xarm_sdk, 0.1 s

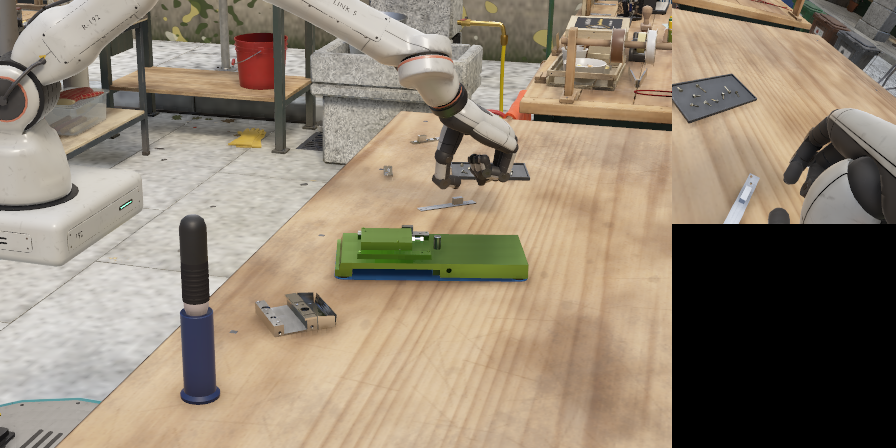R 751 308 804, -14 15 -98, 76 65 -1, 17, tips 24 39 155, 24 94 156, 9 61 105, -14 57 94, -30 56 84. Base. Camera 1091 -1543 1415, -28 90 -34, 95 30 0
arm.set_servo_cartesian([751.4, 308.0, 804.4, -179.6, -12.1, 130.3])
arm.set_gripper_position(105)
arm.move_thumb(24.2, 39.3, 154.6)
arm.move_index(24.3, 93.5, 156.4)
arm.move_middle(8.8, 61.4, 105.3)
arm.move_ring(-13.8, 56.8, 94.1)
arm.move_little(-30.0, 55.5, 84.4)
base.move(0.0, 0.0, 0.0)

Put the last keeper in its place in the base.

arm.set_servo_cartesian([748.9, 311.1, 802.1, -179.6, -12.1, 130.3])
arm.set_gripper_position(106)
arm.move_thumb(24.2, 39.5, 154.4)
arm.move_index(24.3, 93.1, 156.3)
arm.move_middle(8.7, 61.6, 105.6)
arm.move_ring(-13.9, 56.8, 94.2)
arm.move_little(-29.8, 55.5, 84.4)
